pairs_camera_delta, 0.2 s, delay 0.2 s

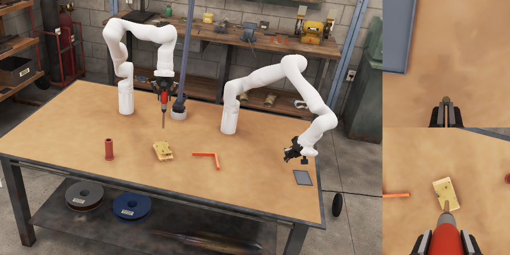R -130 -148 1715, -6 85 53, -100 -5 -3, 34. L 494 154 1805, -35 57 74, -93 -8 -37, 2. Camera 1125, 8 -85 -52

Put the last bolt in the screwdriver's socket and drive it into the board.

R: position x=-5 y=-10 z=-55 rotation rx=+0.1 ry=-5.5 rz=-2.9 grip=-34 | L: position x=-93 y=-32 z=-12 rotation rx=-9.8 ry=+4.2 rz=+15.2 grip=-2
